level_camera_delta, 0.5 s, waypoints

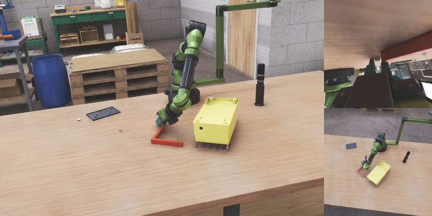R -46 585 1270, -42 65 63, -83 0 -55, 21. Camera 604, -3 38 93, 100 7 0

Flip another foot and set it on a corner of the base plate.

R500497500498500498506
